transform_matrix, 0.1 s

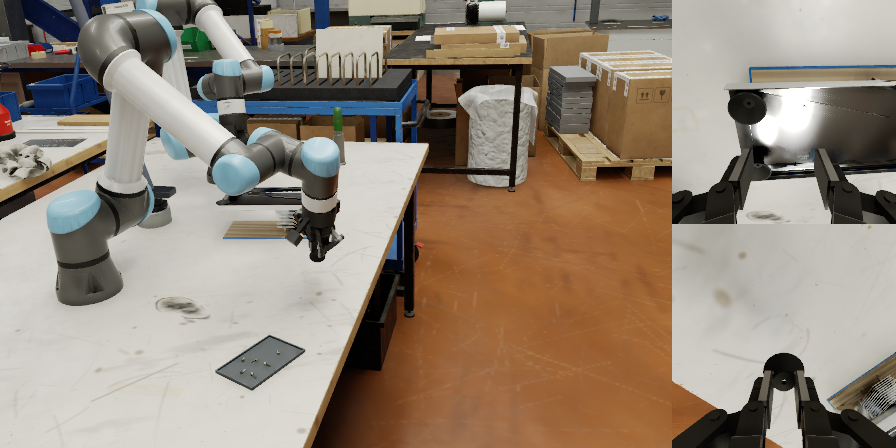R 593 -300 99, -19 40 -90, -87 35 34, 17. L 280 14 173, 12 -25 -96, 98 16 8, 50. Camera 982 -1584 703, -24 89 -38, 97 24 -4
right matrix: -0.455 -0.871 -0.187 0.593 -0.844 0.354 0.402 -0.300 -0.284 0.341 -0.896 0.099; gripper: 0.017
left matrix: -0.134 0.984 0.119 0.280 0.954 0.160 -0.252 0.014 -0.267 0.080 -0.960 0.173; gripper: 0.050

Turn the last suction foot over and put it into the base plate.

right matrix: -0.481 -0.839 -0.254 0.576 -0.787 0.286 0.547 -0.280 -0.386 0.463 -0.798 0.108; gripper: 0.013
left matrix: -0.119 0.979 0.164 0.293 0.923 0.170 -0.345 0.010 -0.366 0.110 -0.924 0.179; gripper: 0.053
